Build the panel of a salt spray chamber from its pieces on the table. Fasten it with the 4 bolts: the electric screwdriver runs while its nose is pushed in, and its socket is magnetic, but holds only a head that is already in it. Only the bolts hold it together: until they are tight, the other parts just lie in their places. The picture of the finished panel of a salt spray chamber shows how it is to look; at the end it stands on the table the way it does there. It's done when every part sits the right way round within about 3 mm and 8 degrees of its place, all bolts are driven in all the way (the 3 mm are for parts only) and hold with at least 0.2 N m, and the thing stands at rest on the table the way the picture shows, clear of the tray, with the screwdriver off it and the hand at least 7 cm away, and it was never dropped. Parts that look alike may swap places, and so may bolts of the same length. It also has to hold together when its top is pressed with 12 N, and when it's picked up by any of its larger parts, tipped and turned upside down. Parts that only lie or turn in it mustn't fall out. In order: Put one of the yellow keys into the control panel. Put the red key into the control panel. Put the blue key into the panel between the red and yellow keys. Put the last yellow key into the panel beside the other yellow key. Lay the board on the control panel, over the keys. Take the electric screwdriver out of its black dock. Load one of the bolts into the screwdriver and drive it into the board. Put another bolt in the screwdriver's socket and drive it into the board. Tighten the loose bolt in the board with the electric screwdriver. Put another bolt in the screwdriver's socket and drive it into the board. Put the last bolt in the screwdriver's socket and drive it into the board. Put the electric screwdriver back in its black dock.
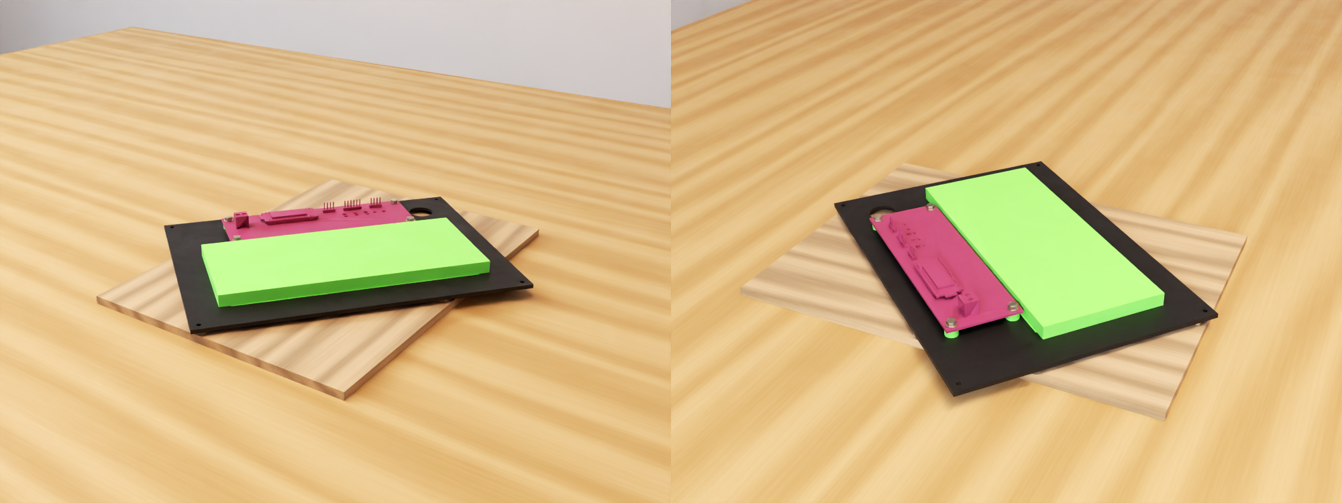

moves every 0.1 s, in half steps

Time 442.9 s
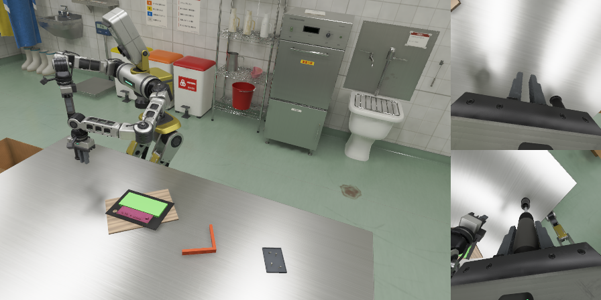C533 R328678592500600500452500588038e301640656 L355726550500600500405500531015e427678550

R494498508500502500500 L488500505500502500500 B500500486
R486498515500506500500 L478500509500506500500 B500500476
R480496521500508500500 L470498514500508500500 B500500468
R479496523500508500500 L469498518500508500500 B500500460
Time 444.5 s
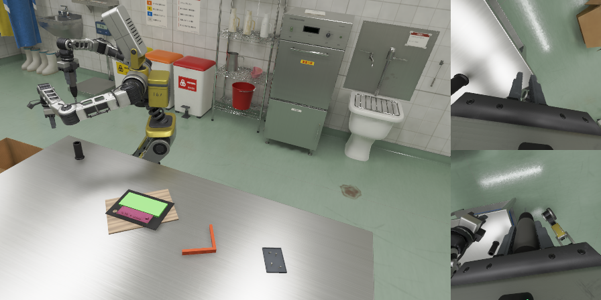C533 R296678679501600500536500593038e318641741 L282726631500600500462501593015e335678578

R501496498 L501500498 B500500420
R501496494500498500500 L501500494 B500500423
R499496488 L504500488500498500500 B500500427
R497498487500496500500 L503500486500496500500 B500500432
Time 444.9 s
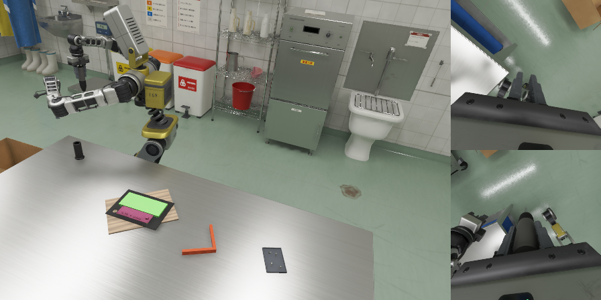C533 R300678701501600500555500583038e337641758 L276726658500600499483501599015e316678595

R496498485 L503500481500496500500 B500500438
R496498482500496500500 L502500479502496501500 B500500444
R495496479500494500500 L501500476502494501500 B500500450
R493496479500494500500 L500500473500494500500 B500500458
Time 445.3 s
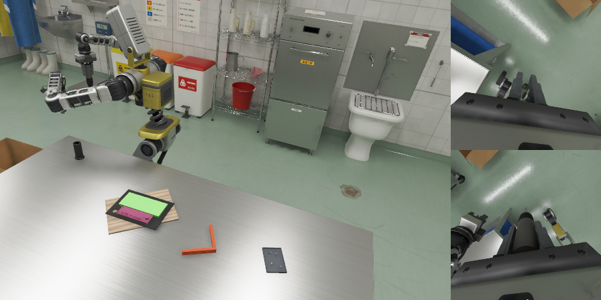C533 R305678714500600500565500576038e351641766 L276726675500600500496500600015e305678608

R491496478500494500500 L501498471500494500500 B500500466
R490498475500492500500 L500498469500492500500 B500500474
R489498472500492500500 L499500466500492500500 B500500483
R488498471500492500500 L498500463500492500500 B500500492
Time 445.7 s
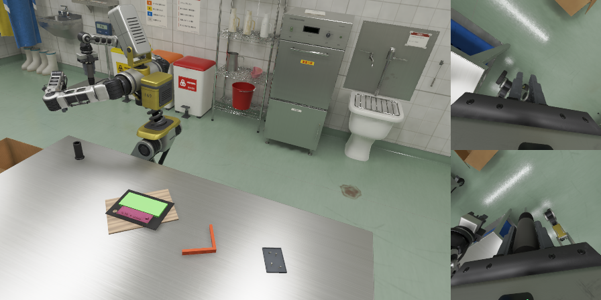C533 R306678716501600500566500575038e356640766 L276726677500600500497500600015e301678610

R488496471500492500500 L498500463500492500500
R490496475502494501500 L500500469500494500500
R495496484 L501500480500496500500
R498496495499498502500 L500500491
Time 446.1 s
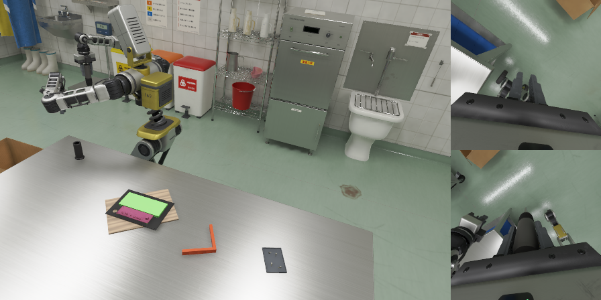C533 R304678711500600500563500577038e353640761 L276726671500600500493500600015e302678605

R498498499 L500500496
R500498500
hold
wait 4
B498500500
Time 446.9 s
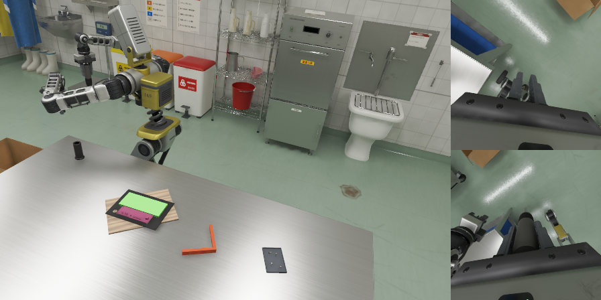C533 R304678711500600500563500578038e353640762 L276726671500600500493500600015e302678604

B493500500
B486500501
R502496496 L502498496 B478500502
B471500502
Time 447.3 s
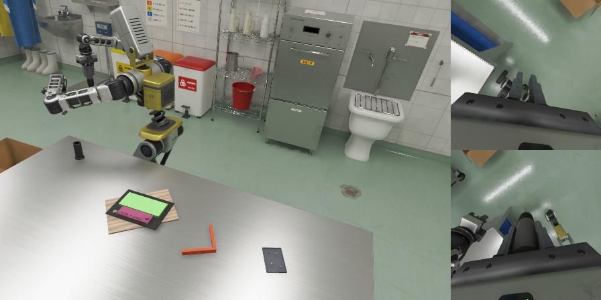C533 R309678709500600500563500578038e358640759 L280726668500600500493500600015e307678602

B465500502
B459500502
R501496498 L501500498 B453500503
B447500503
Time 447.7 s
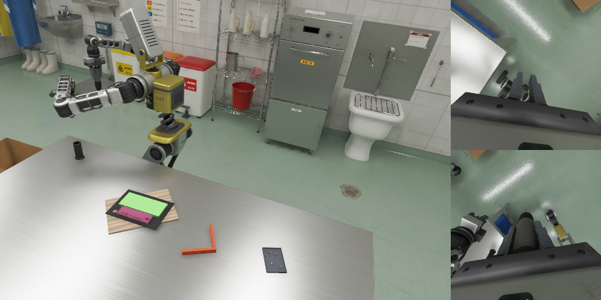C533 R324678702500600500562500578038e373640752 L296726661500600500492500600015e324678594

R501496498500498500500 L502498496500498500500 B443500504
B439500504
R501496498 B435499504
B431499504
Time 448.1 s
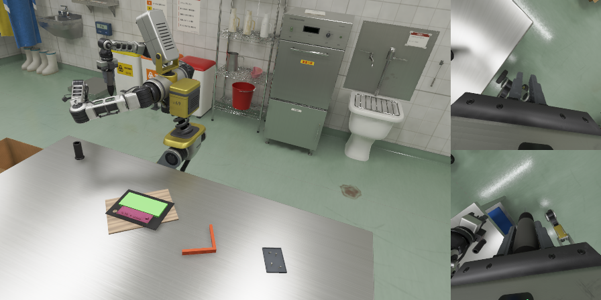C533 R347678690500600500561500580038e396640741 L320726649500600500490500599015e349678583

B429500504
L501500498 B428500504
R499498497 B427500505
L501500498 B426500505
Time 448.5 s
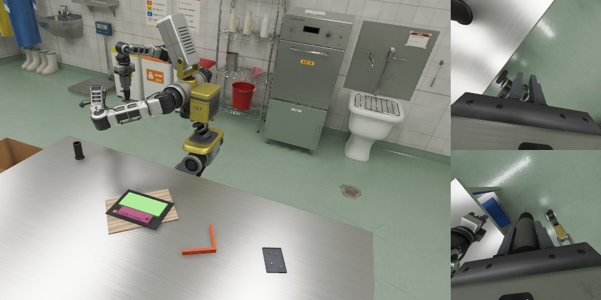C533 R376678678500600500560500580038e423640729 L349726636500600500489500599015e378678570

B426500504
L500500500 B428499504
R501498503 B430499504
B433500504
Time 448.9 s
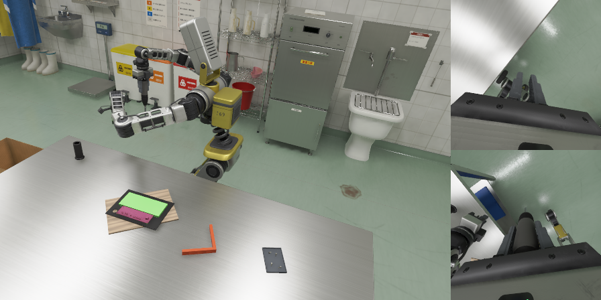C533 R404678665500600500559500581038e451640718 L378726623500600500487500599015e408678558

R500496500 B436500504
B440500504
B444500504
R499498502 B449500503
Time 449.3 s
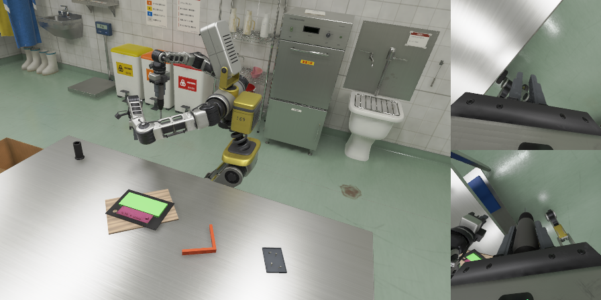C533 R429678655500600500558500582038e475640708 L403726613500600500486500599015e434678548

R499498502 L499500502 B454500503
B460500502
R501498503 L499500502 B467500502
L499500502 B474500502
